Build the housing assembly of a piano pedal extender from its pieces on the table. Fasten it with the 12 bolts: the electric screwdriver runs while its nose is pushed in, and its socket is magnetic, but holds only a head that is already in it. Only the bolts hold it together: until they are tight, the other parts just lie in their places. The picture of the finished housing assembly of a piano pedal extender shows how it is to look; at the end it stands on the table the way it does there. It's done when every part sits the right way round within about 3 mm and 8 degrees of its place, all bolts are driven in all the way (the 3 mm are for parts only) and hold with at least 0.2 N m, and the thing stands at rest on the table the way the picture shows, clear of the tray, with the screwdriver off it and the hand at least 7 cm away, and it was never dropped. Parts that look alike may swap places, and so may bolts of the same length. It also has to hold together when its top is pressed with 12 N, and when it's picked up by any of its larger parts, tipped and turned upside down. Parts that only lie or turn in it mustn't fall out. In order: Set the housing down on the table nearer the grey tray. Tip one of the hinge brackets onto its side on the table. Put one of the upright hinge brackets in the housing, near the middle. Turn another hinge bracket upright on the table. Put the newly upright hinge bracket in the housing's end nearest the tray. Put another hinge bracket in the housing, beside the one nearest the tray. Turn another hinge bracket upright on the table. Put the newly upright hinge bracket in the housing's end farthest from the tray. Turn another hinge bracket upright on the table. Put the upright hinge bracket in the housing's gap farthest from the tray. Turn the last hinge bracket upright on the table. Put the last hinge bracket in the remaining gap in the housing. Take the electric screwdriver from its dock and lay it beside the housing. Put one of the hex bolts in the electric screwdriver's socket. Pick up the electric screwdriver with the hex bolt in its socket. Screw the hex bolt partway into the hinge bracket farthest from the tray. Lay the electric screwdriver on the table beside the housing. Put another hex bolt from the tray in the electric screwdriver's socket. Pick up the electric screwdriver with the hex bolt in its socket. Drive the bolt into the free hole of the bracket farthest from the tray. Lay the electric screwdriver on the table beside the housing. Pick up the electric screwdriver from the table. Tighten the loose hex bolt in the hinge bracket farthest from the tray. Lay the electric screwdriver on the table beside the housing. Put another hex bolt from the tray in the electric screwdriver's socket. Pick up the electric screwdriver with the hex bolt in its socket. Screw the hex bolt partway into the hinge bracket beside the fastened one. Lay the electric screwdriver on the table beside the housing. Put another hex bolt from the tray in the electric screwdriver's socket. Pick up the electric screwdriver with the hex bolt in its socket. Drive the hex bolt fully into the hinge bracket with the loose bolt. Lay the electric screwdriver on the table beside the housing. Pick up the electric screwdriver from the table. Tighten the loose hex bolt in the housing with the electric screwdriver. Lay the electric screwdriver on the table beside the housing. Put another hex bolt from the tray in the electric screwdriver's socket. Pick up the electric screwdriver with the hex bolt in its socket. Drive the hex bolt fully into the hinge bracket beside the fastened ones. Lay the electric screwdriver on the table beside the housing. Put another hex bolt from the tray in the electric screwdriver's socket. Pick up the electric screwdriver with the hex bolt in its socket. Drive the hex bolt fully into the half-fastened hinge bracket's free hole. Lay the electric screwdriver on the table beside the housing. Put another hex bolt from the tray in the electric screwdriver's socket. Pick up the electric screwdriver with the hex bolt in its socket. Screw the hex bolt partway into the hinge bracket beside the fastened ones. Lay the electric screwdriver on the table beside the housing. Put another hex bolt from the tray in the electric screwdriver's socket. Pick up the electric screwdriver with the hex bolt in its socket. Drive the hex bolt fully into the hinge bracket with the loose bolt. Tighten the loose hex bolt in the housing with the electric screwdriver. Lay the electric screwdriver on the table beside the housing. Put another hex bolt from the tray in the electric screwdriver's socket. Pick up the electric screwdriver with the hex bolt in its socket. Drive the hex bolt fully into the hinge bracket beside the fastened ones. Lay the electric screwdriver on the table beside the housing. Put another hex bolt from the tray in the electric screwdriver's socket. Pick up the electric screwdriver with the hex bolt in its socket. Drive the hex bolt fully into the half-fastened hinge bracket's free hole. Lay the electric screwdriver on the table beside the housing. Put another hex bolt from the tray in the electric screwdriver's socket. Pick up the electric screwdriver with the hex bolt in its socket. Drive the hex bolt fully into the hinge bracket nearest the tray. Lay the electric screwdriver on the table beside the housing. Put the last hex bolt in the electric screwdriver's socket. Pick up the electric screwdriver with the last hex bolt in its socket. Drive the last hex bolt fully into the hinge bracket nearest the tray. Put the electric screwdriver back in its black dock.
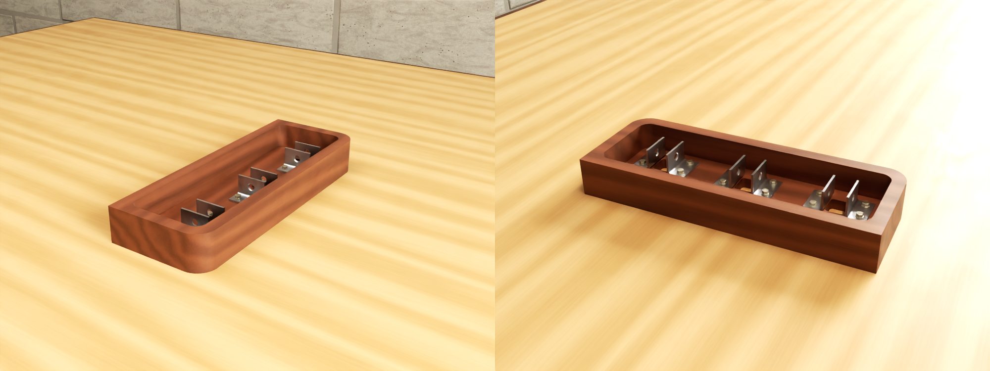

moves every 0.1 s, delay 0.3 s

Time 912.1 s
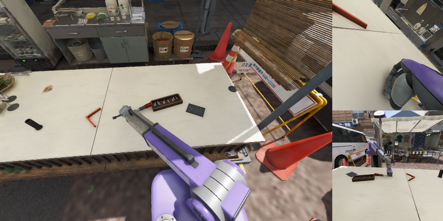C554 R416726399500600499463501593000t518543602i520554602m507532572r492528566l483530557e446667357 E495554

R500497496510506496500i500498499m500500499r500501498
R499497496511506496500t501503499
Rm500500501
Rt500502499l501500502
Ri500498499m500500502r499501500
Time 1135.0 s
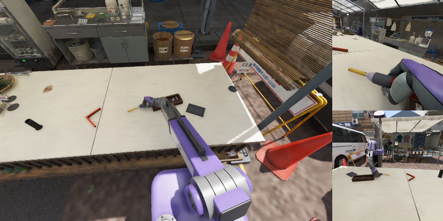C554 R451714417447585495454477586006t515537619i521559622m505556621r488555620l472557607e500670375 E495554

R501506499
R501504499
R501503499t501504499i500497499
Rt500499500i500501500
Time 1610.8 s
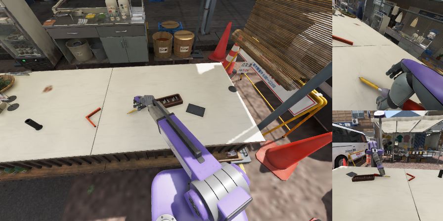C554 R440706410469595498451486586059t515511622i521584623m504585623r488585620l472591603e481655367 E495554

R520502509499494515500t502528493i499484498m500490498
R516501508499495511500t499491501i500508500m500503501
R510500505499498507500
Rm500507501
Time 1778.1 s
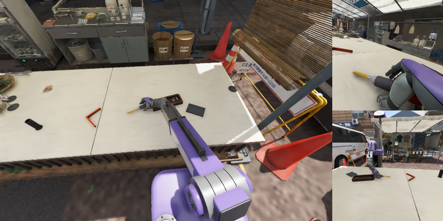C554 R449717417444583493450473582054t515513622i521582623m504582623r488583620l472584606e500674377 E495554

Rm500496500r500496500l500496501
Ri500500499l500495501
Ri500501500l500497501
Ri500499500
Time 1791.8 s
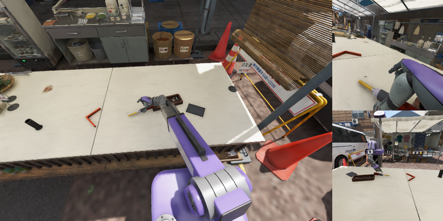C554 R447704407451586488442477578053t515499622i515596621m506536587r491531579l482532571e498660371 E495554

R477509501502487484500t501509490i502490487
R477510500502487485500t502509494i502490492
R477509500503487485500t502510496i502490497
R476510499504487485500t501510497i501491499
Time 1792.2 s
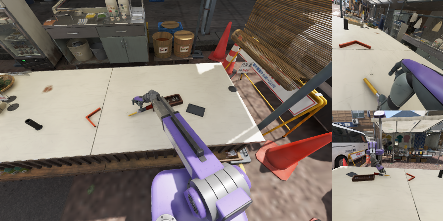C554 R437708408472594481426492567033t515512611i515584613m506536587r491531579l482532571e484657379 E495554

R475511499504487485500t501511498i501490499
R473513498505487486500t500510500i501490499
R473514499505487486500t500508500i500495499
R477515498505490489500t500505500i500495499
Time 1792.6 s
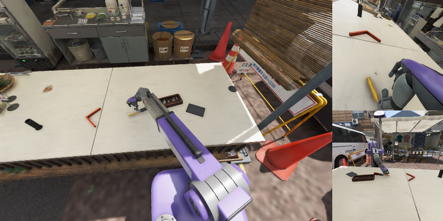C554 R429712408495598482416506553015t517524605i517571606m506536587r491531579l482532571e469656383 E495554

R484513499503493493500t500499499i500498499r500500499
R491508498502497496500t501500497i502491496m500499497r500499497l501500497
R497503499t501509494i503485491m500498496r500499496l502499496
Rt502514492i504483489m500498496r500499496
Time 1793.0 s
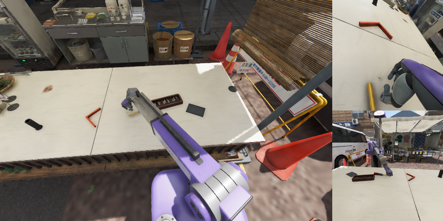C554 R420718408515598489410519540001t517534604i518563605m506536587r491531579l482532571e453657385 E495554

Rt501512495i501491495m500498496r500499496l502499496
Rt499496504i498510506m500502504r500501502l500501502
Ri498510506l500501502
hold
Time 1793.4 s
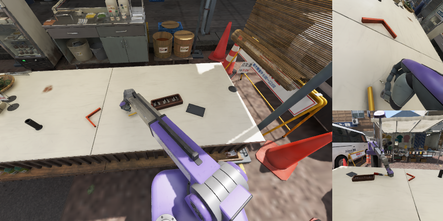C554 R418720408519598491410521538000t518540600i521550598m506535583r491530576l483531567e449659385 E495554

Rl500501502
Rl500501502
Rl500501502
hold
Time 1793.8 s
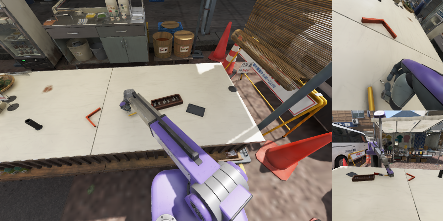C554 R418720408519598491410521538000t517537603i519559604m506536587r492531577l482532568e449659385 E495554

hold
Rl500500501
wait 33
R500500498
R499502495500501501500
R498504492500502501500
R497504491500503501500
R498505494
R500506497
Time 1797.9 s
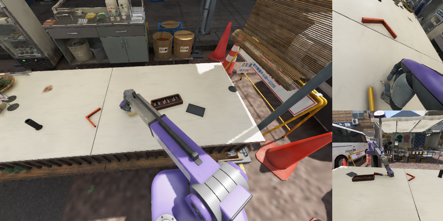C554 R417721407519598491410521538000t517536604i519560604m506537587r491532578l482532570e449660384 E495554

R501506499
R501504499
R501502499
hold
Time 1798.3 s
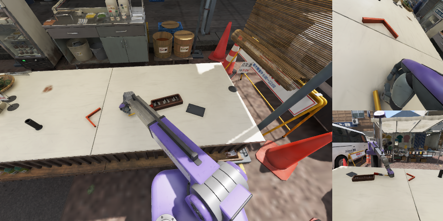C554 R416723405518598490411520541000t517536604i519560604m506537587r491532578l482532570e448662382 E495554

R501500500
hold
hold
Ri499501501
hold
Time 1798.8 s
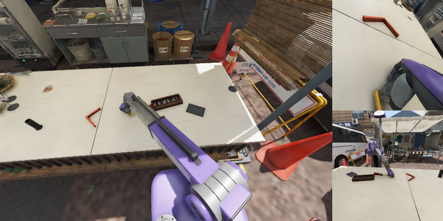C554 R416725405518598490411520541000t517536604i519559603m506537587r491532578l482532570e448663382 E495554

hold
Ri499501502
hold
Ri499502502
hold
Rt500501501i500500501
R502501499502500504500t500501500i500499500m500500499
R502501499505500509500t501504498i501496498m500498496r500499497l501499498
R503501499506500512500t501506497i501494497r500499496l501499496
R502501499505500511500t501505498i501496498m500498496r500499496l502499496
R501500499503500507500t500505498i500496498m500498496r500499496l502500496
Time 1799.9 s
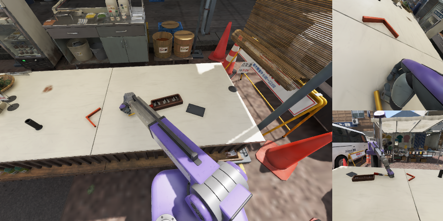C554 R416725405515599491410517541000t517537604i519558604m506537587r491532578l482532570e449663382 E495554

R501500499t500504499i501497499m500498496r500499496l502500496
Rm500499496r500499496l501499496
Rt500504498i501496498m500499496r500499496l501499496
R501500499t500504498m500499496r500499496l500499496
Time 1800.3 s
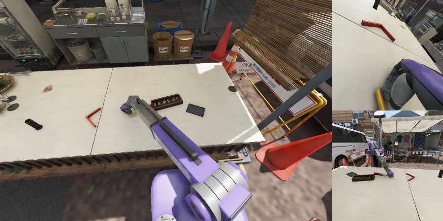C554 R416726405503600497409504541000t518542602i520554601m506534581r492530574l483531565e455666378 E495554

Rm500499496r500499496
Rm501499496r500499496l500500498
Rm501499496r500499496l500501498
Rr500500496
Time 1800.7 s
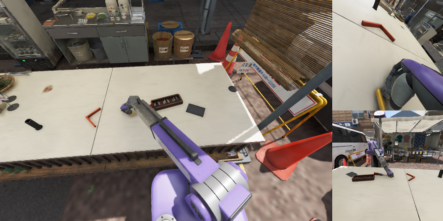C554 R416726405503600497409504541000t518542602i520554602m506532576r492529570l484530560e455667378 E495554

Rm500500497
R501498499i500496498r500500497
R501495499t500503499i500497499m500501498r500500497
R502491500t500502499
R504488503m500501500r500501498
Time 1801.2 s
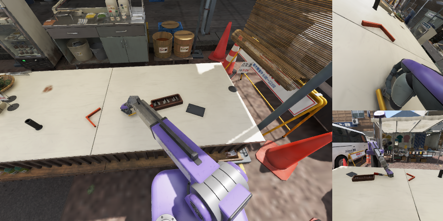C554 R416726405503600497409504542000t518542602i520554602m507531572r492528565l483531557e455667378 E495554

R507488506m500500501r500501499l501500502
R507489507i500498499m500500502
R506492506m500500502r499501500l501500503
Rt500502499m500500502r499500500
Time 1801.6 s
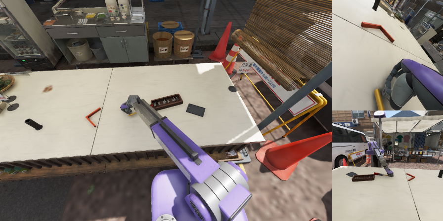C554 R417723405503600497409504541000t518542603i520553602m507532570r492528564l483531556e456665378 E495554

Rm500501502r499500500
Rl500500502
hold
Rm499500501r500501500l501500502
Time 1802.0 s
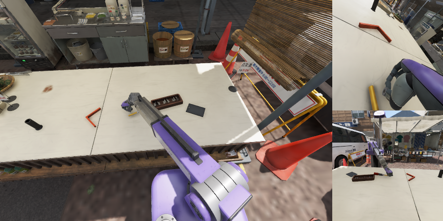C554 R419721407503600497409504541000t518542603i520553602m507532572r492529565l483531558e458662380 E495554

Rl501500502
hold
R501497498501502501500m500500501r500500499
R501493494502508501500
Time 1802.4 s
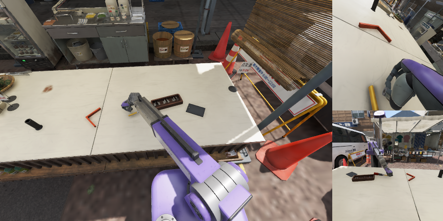C554 R419721407503600497409504541000t518542603i520553603m507533574r492529567l483531559e458662380 E495554

R500489490502514502500
R499489487503518501500
R498492487503520501500
R498495486503521501500
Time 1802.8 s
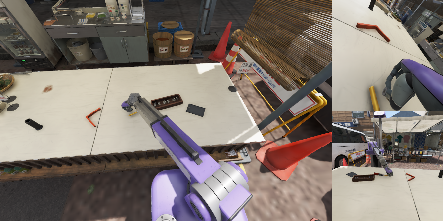C554 R419719406502600498412503547000t518542603i520553603m507533574r492530567l483531560e458662378 E495554

R499497487503521501500
R498499487504520500500
R498501488504520500500
R498502488504521500500
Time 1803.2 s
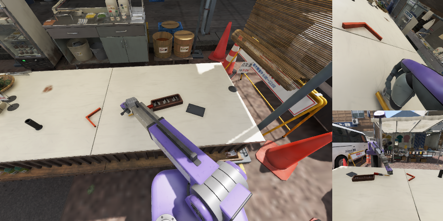C554 R418717402501600501427500569000t518542603i520553602m507533574r492530567l483531560e456660367 E495554

R499503489504521500500
R499506489504521499500
R498508490503520499500i501498498
R498512492503517499500
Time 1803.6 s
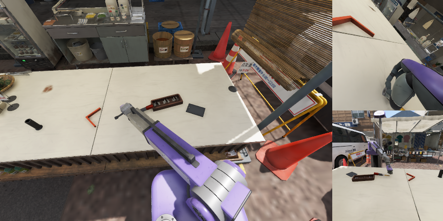C554 R417718398502600506448496585000t518542603i520553602m507533574r492530567l483531560e451661356 E495554

R499513495503513500500
R500509497502508500500i500498499
hold
R501499499
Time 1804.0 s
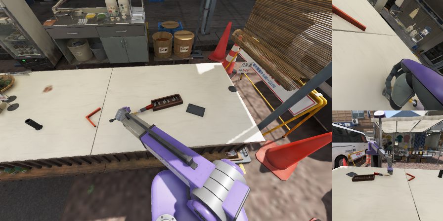C554 R417722395505599509470493595000t518542603i520553602m507533575r492530567l483531560e444664349 E495554

hold
hold
hold
hold
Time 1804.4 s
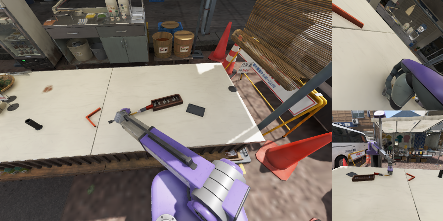C554 R417723394505599510475491596000t518542603i520553602m507533575r492530567l483531560e442667347 E495554

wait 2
R501500501
R504501504499500499500
R506503507
R507503506
R506503503
hold
R502499500
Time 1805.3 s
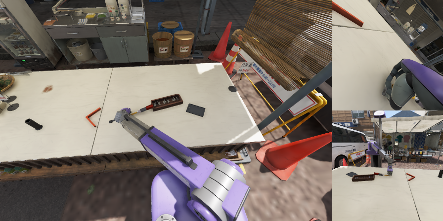C554 R417724395506599509475493596000t518542603i520553602m507533575r492530567l483531560e443667348 E495554

hold
hold
hold
hold
R501499500
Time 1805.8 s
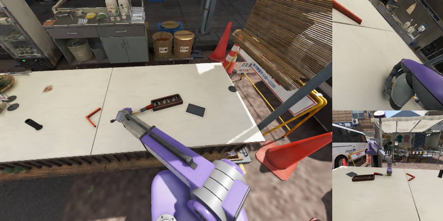C554 R419725396506599509475493596000t518542603i520553602m507533575r492530567l483531560e444668349 E495554

R502499500
R503499501
R503499501
hold
R502500500500499500500
R501500500500497500500
R501499501500494500500
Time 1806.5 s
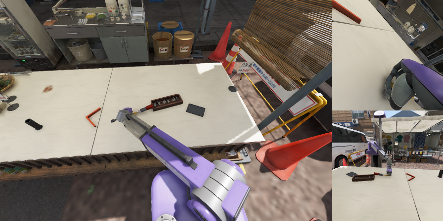C554 R420725397506599509475493596000t518542603i520553602m507533575r492530567l483531560e444668350 E495554

R501499500500492500500
R502499500501492500500
R502499499503494500500
R502499499503496500500
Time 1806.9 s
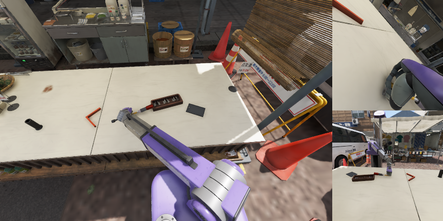C554 R420725397506599509470493595000t518542603i520553602m507533575r492530567l483531560e445668350 E495554

R502499499503499498500
R502499500502500497500
R501499500499501494500
R501499501494503492500
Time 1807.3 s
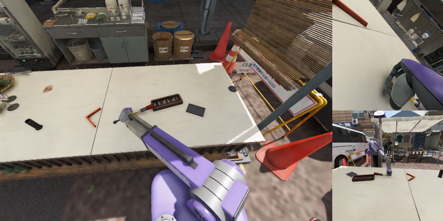C554 R420725397505599513463490592000t518542603i520553602m507533575r492530567l483531560e448669349 E495554

R501499501489504491500
R501499501487504491500
R501499501486503492500
R500499501486503493500
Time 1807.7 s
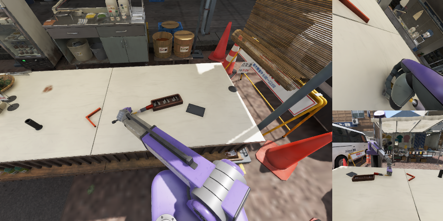C554 R420725397514599509465496593000t518542603i520553602m507533575r492530567l483531560e445668350 E495554

R501499501486504494500
R501498501485504495500
R501498501486504495500
R501498501487503496500
